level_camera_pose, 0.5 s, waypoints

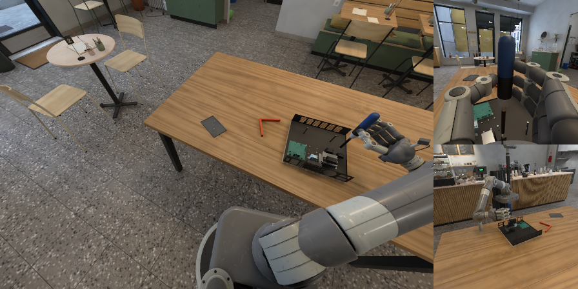R 624 545 442, -66 -13 74, 74 2 67, 25, tips 0 -26 176, 30 22 177, 0 23 177, -30 23 178. Base. Head 12 56. Camera 787, 0 83 56, 100 0 0
R656636361434487574574502567025t500500500i500500500m500500500r500500500 B500500500 E500500

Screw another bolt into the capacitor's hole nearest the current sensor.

R657646360426485566567501575011t500524491i500489497m500485495r500487495
